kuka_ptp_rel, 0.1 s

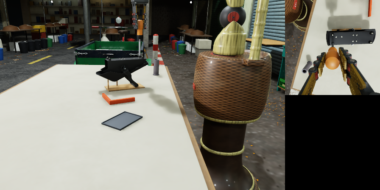R joints 14 2 20 101 0 58 51, 517 -120 356, -1 0 -100, 91 41 -1, 36. Torso joints 237. Base. Camera 457 1288 400, 3 -95 -31, -100 -3 1

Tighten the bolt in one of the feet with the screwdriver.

PTP_REL {A1 0.02, A2 -0.05, A3 -0.02, A4 0.01, A5 0.00, A6 0.06, A7 -0.02}
GRIP(20.4)
